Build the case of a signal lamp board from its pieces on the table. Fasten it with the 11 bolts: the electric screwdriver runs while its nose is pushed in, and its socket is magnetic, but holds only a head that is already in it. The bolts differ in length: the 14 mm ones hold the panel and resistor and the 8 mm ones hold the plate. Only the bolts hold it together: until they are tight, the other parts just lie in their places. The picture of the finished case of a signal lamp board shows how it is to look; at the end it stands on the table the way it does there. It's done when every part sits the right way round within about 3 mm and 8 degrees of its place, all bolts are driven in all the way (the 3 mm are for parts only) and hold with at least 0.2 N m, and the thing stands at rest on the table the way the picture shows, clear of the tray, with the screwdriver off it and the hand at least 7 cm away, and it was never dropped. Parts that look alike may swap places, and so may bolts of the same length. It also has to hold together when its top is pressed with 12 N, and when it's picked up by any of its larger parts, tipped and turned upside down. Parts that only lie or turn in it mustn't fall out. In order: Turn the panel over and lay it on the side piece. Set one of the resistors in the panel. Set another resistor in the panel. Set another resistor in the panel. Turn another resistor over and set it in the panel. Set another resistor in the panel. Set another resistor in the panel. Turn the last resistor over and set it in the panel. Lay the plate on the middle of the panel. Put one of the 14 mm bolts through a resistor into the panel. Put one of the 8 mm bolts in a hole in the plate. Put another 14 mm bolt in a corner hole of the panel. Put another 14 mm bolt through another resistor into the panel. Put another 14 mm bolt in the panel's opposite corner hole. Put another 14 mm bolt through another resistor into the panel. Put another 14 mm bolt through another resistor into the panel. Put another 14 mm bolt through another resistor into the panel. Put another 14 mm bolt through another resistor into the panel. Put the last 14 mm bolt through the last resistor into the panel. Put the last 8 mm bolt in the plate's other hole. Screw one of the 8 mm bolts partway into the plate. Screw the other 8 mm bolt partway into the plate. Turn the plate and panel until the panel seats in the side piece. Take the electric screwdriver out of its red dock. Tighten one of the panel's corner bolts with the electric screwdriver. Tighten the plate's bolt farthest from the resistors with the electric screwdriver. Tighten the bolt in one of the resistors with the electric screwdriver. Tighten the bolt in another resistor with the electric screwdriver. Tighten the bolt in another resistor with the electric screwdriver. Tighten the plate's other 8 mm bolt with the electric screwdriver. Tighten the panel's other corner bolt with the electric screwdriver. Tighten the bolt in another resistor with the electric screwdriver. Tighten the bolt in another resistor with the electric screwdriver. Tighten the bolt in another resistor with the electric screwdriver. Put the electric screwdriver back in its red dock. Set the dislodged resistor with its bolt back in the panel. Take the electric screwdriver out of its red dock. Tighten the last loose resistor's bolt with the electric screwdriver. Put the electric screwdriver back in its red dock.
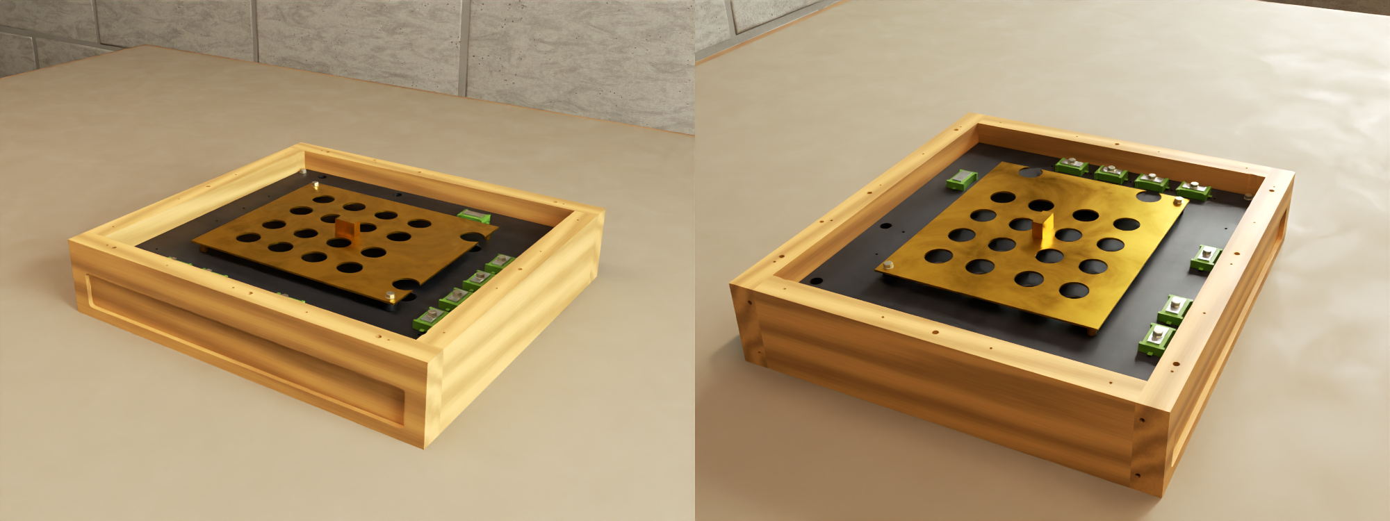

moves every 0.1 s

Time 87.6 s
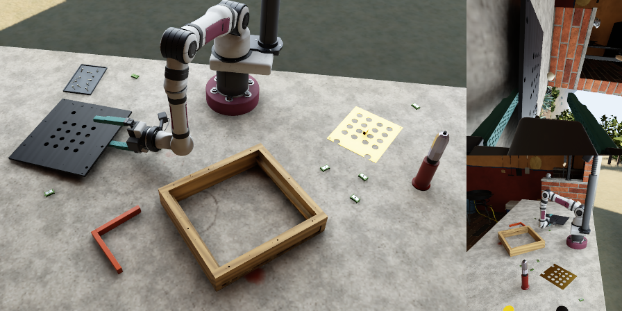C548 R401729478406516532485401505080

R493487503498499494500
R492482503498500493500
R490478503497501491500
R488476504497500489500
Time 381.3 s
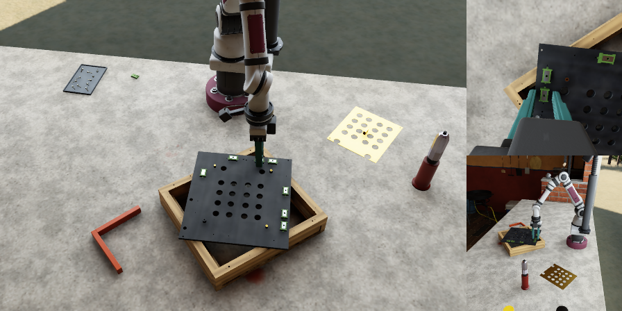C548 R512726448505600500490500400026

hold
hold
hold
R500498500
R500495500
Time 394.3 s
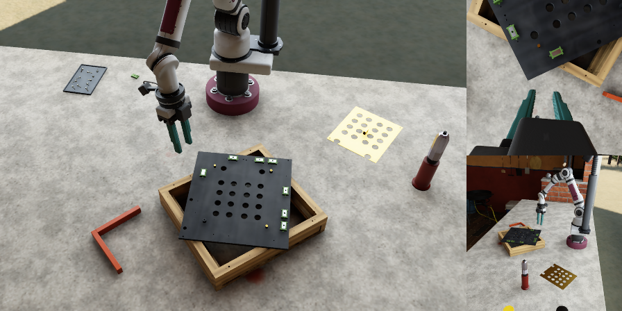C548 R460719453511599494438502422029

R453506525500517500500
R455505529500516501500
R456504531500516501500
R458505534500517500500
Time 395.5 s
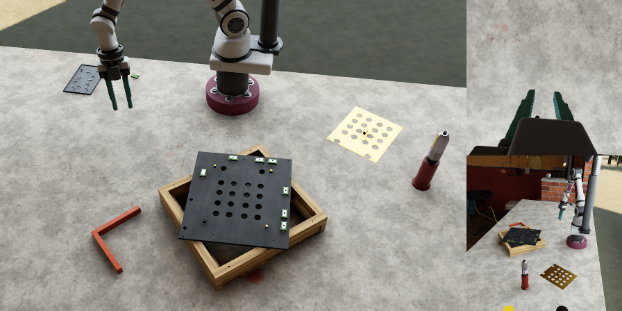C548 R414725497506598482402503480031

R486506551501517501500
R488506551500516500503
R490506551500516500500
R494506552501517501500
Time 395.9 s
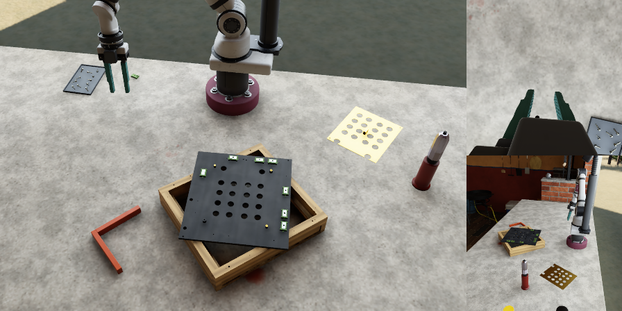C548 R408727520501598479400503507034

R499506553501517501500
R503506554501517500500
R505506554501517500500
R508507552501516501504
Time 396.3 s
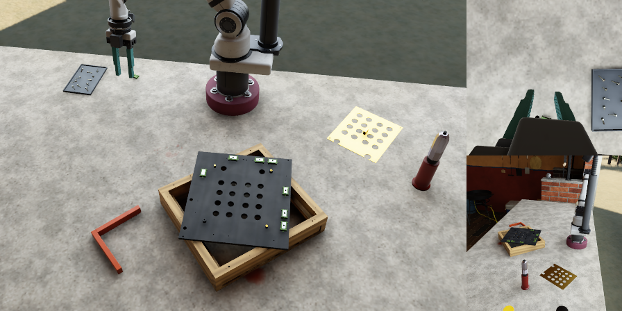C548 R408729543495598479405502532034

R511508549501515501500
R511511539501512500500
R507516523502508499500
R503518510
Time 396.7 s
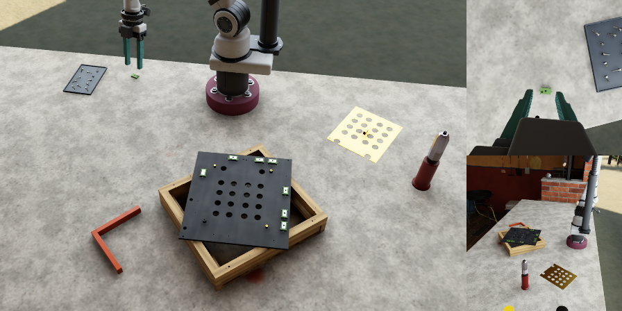C548 R412734559491598480412502547038

R501516504501501500500
R500511501
R500505500
hold
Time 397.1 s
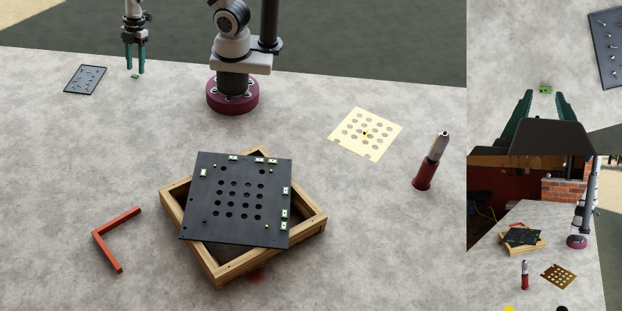C548 R412739560491598481412501548038

hold
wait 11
R500501500
R500502500
R500503501
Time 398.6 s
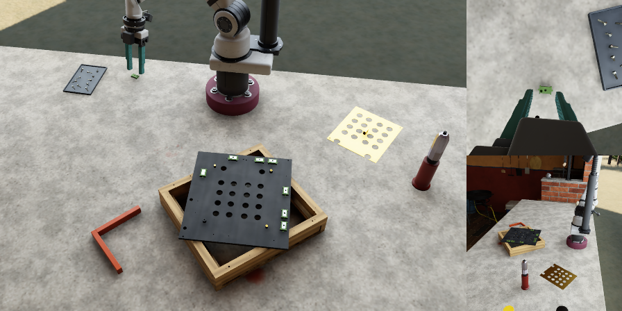C548 R412739560491598481412501548038

R500504502
R500505502500499500500
R500505502
R501505502
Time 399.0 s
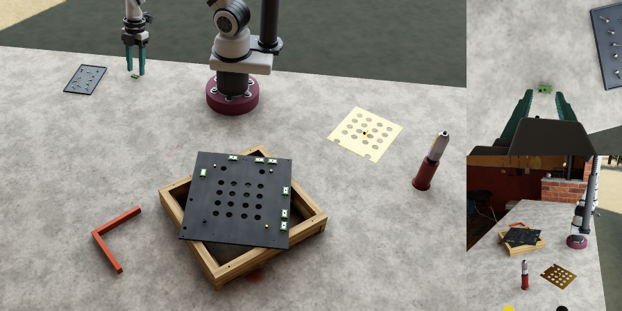C548 R412741560491598481412501547038

R501504502501500501500
R501504501
R501504501
R500504501
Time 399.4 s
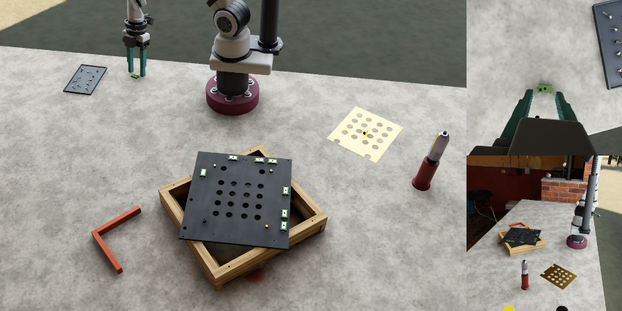C548 R412743561490598482412500547038

R500503500
R499502500
R500502501
R500503501
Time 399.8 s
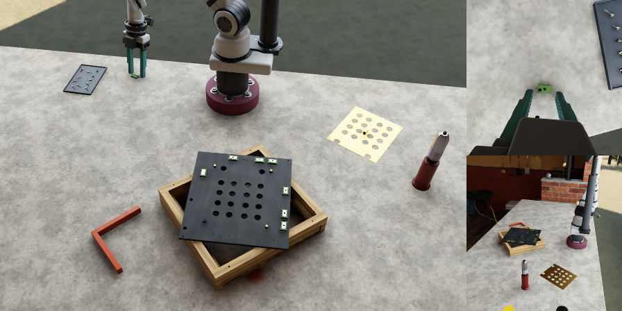C548 R412744561490598482412500548038

R500500500
hold
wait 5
R500500500500500500462
hold
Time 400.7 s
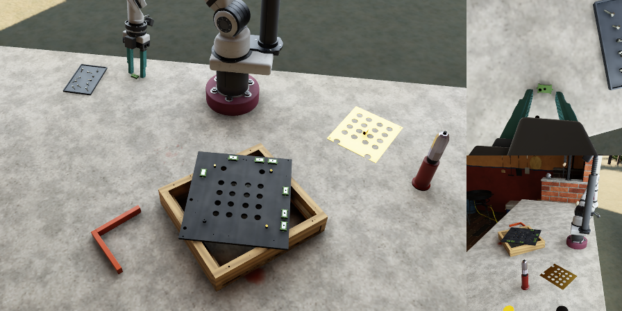C548 R412744561490598482412500547035

R500500501
hold
hold
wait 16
R500498500
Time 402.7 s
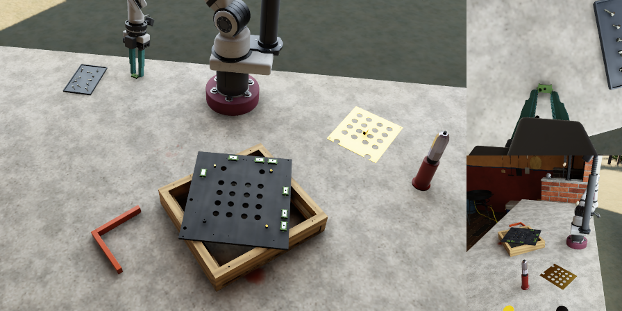C548 R412744561490598482412500547022

R500491500
R499485499500499499500
R499483498499499496500
R500484497498498492500
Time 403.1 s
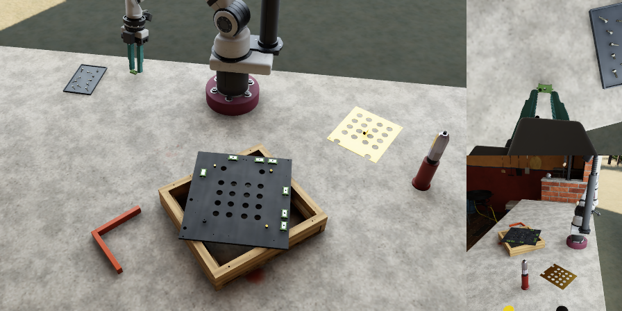C548 R412739561492598481412502547022

R501490496499496488500
R502497495502495484500
R502500496506495481500
R502500497510495481500
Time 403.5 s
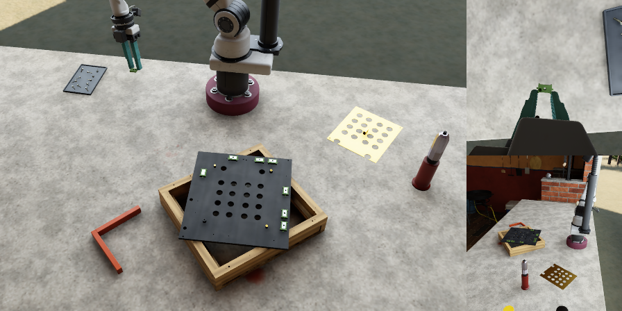C548 R412736559512598483411518542022

R502499498514495481500
R502499498517495481500
R501498500521495483500
R501498501525494484500
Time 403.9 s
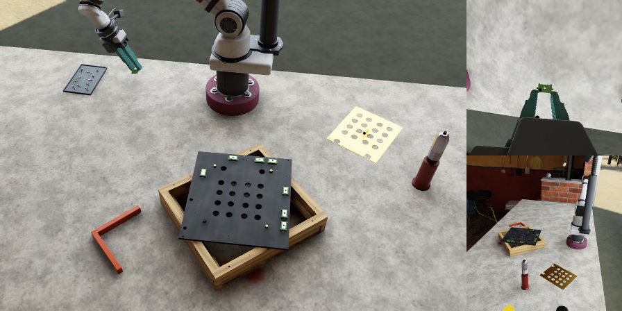C548 R413735558542590510416534542022

R500497502529494486500
R499496502532494489500
R498496502534494492500
R497496502535493495500
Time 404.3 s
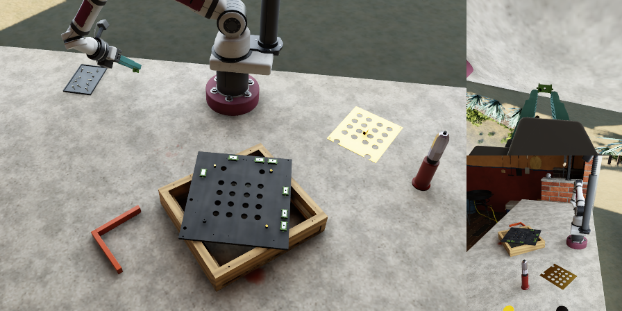C548 R413734559553571546418529549022

R496496502535493499500
R496498501532493501500
R497505500523494502500
R498511500513496502500
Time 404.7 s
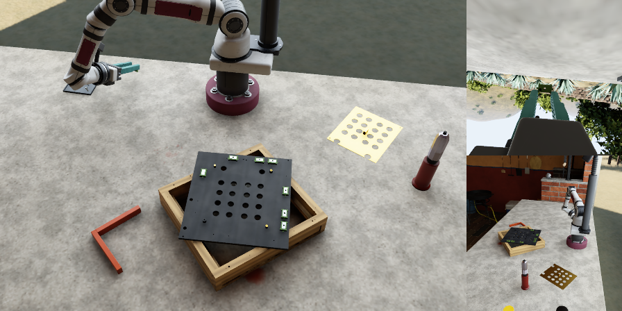C548 R412733559548540578413506550022

R499513501505498501500
R501511501
R500507501
hold
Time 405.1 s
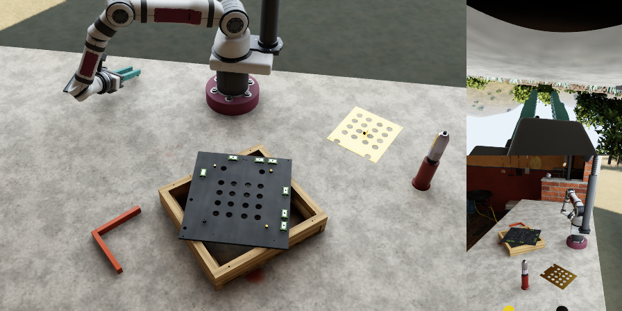C548 R412738560545534583412501548022

R500500500500500500500
hold
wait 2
R500502500
R500503500
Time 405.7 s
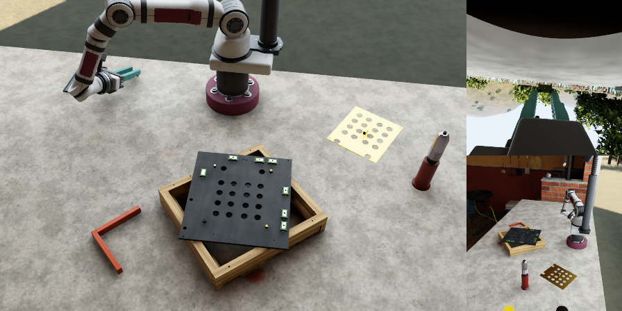C548 R412738560545534583412501548022

R500503500
R500503499
R500503499
R500503499
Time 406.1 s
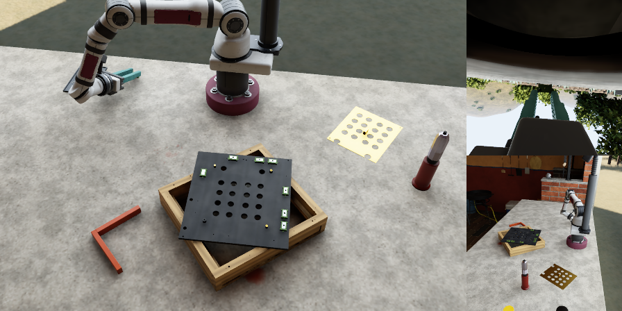C548 R412740559545534583412501548022

R500503500
R500500500
hold
hold
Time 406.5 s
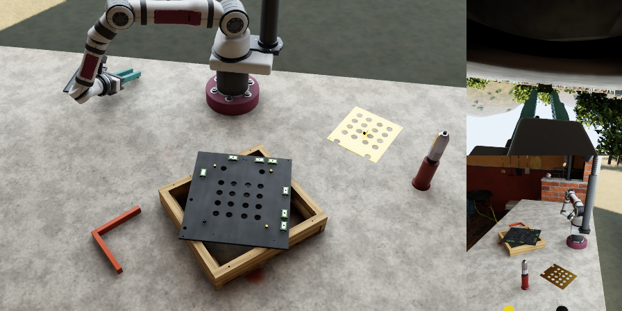C548 R412740559545534583412501548022

hold
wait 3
R500500500500500500516
hold
hold
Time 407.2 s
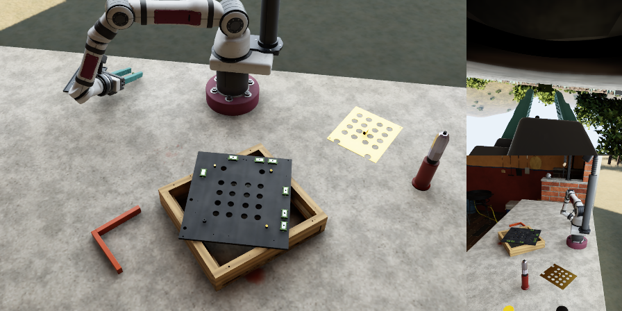C548 R412740559545534583412501548038

hold
R500499500
R500494500
R500490500
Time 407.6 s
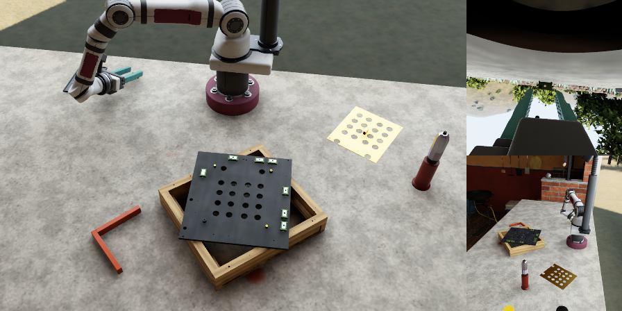C548 R412738559545534583412501547038

R500488500
R500489500
hold
R500498500
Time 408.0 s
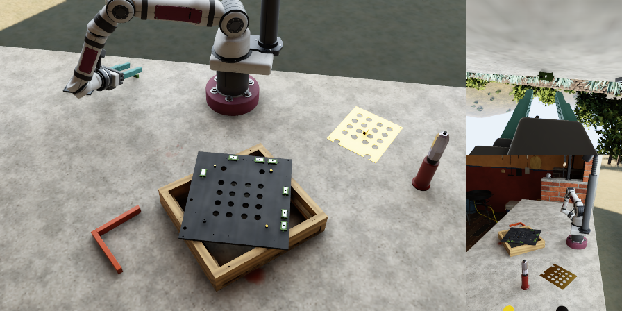C548 R412734559545534583412501548038

hold
hold
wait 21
R500496500499500500500
R501488500496501499500
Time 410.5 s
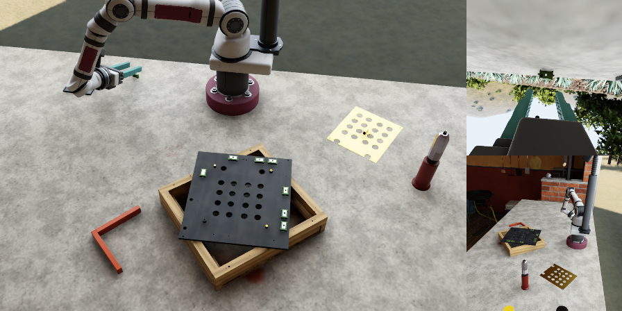C548 R412734559545534582412501547038

R502488500487503499500
R504496500475506498500
R504503499467508498500
R503506498464507501500
